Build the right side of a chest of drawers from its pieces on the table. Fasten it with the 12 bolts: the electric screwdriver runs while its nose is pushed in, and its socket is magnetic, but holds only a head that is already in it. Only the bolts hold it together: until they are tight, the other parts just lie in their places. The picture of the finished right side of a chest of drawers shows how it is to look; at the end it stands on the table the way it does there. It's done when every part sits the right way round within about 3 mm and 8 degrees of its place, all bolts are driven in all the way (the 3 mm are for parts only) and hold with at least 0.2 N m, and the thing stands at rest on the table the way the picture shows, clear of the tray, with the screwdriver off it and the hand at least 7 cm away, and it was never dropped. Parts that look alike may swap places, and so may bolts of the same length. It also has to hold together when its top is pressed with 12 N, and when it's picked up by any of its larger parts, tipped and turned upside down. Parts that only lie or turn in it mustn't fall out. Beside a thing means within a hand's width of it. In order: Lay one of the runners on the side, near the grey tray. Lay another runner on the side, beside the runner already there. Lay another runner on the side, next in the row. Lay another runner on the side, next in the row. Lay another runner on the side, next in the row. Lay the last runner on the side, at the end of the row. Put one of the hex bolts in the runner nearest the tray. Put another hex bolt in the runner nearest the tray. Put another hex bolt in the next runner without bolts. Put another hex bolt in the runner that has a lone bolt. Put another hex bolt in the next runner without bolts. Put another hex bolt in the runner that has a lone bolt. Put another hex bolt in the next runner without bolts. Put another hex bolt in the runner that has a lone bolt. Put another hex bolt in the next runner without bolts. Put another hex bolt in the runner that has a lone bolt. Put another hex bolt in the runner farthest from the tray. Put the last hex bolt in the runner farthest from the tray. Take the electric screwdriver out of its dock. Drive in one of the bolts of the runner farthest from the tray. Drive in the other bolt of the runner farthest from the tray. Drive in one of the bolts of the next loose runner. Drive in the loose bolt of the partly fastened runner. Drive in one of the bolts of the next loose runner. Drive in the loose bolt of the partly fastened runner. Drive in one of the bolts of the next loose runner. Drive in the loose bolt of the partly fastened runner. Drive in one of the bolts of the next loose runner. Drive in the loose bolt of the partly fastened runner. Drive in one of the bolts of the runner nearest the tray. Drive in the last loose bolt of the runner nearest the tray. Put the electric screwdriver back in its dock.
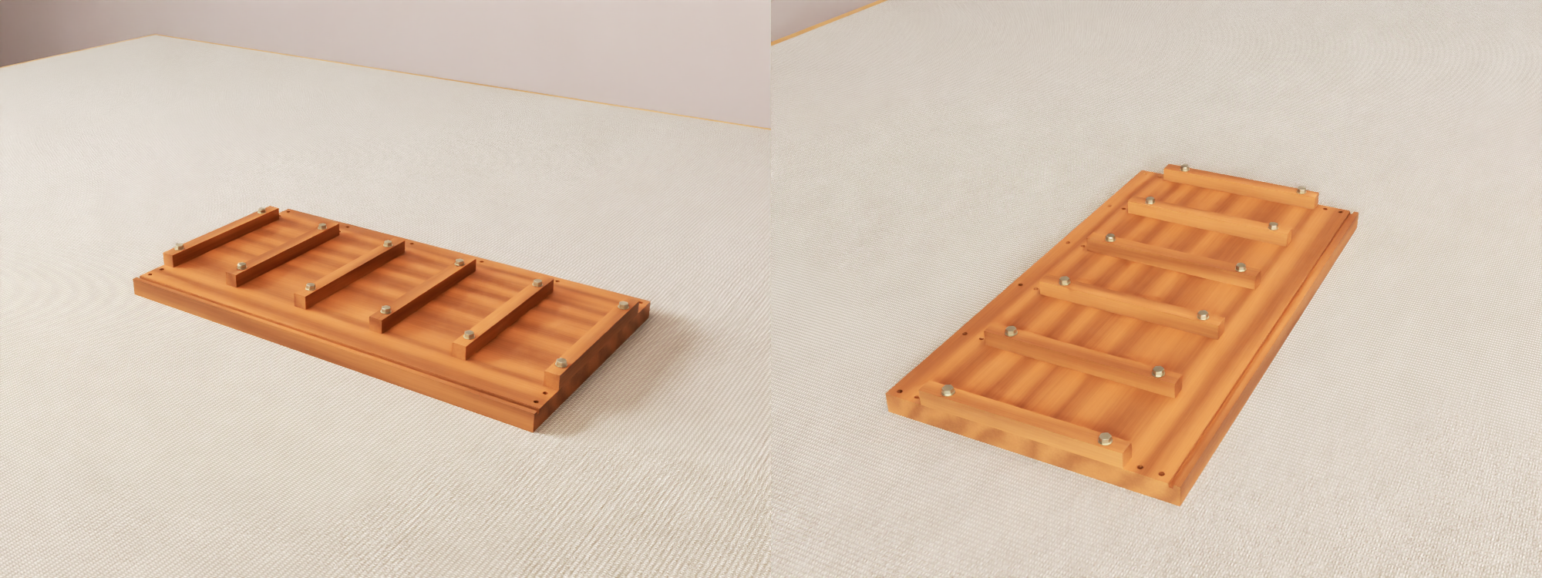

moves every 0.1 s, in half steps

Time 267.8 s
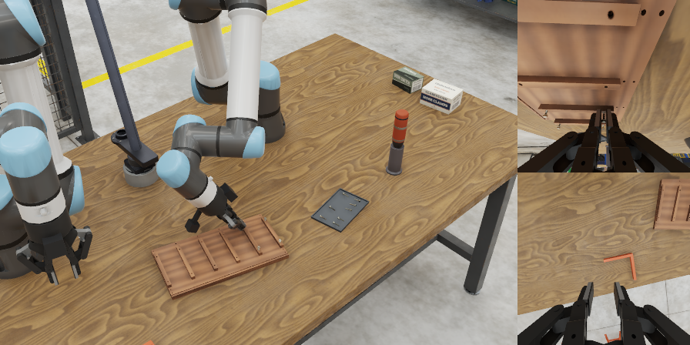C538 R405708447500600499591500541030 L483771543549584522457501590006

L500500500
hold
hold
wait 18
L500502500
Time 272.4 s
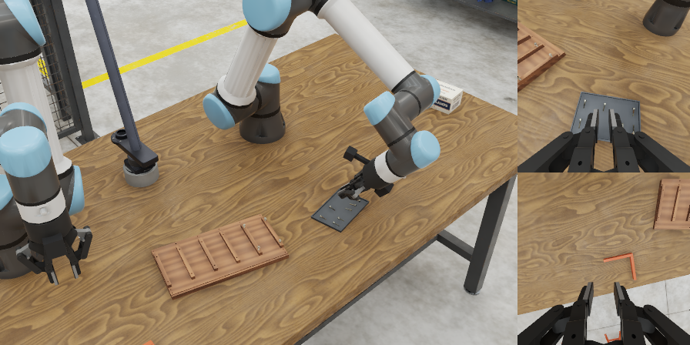C538 R405708447500600499591500541030 L554760559444573540553495585014

L535552510506520528500
L520546506
L508530503503504503500
L503514500
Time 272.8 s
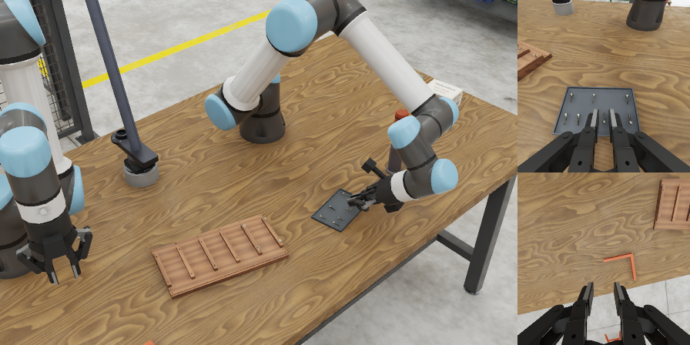C538 R405708447500600499591500541030 L560769561439564546560500580014

hold
hold
L499500499500500500500
hold
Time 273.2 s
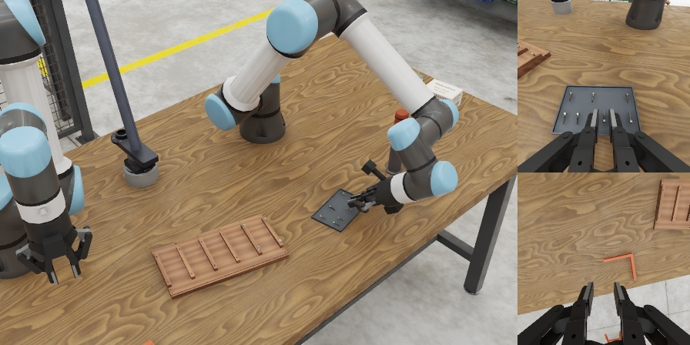C538 R405708447500600499591500541030 L560770561439564547561500579014

hold
hold
hold
hold
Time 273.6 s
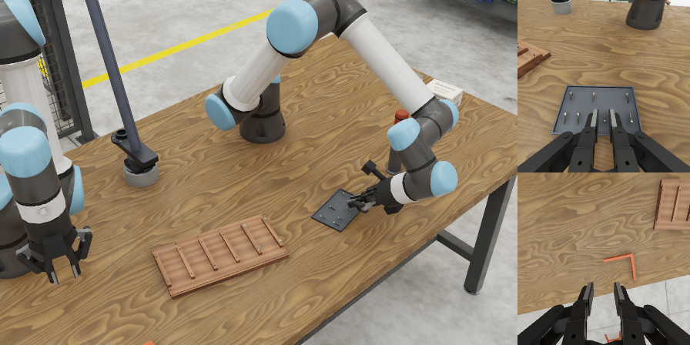C538 R405708447500600499591500541030 L560770561439564547561500579014

hold
hold
hold
hold
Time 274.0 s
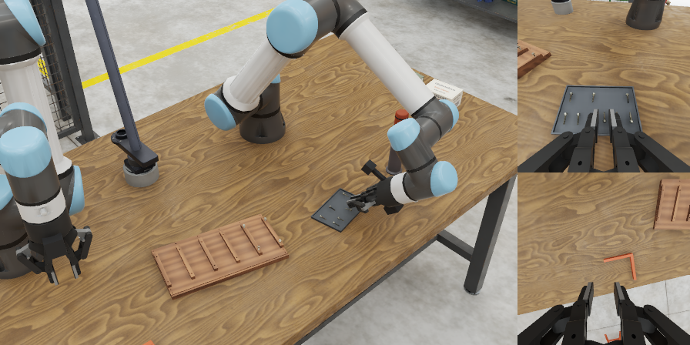C538 R405708447500600499591500541030 L560770561439564547561500579014

hold
hold
hold
hold
